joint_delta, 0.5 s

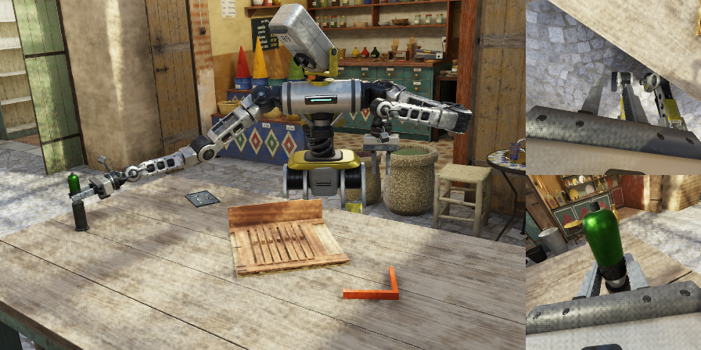R joints 29 47 26 35 -144 6 -14, 468 -829 122, 64 -75 -17, -76 -65 -1, 36. L joints 66 55 -63 131 84 -104 -120, 332 199 151, 2 0 -100, -20 -98 -1, 32. Torso joints 365. Base. Camera 1986 49 677, -94 -14 -30, -13 99 -6

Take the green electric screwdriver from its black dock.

R512474593577405583497464 B500500500
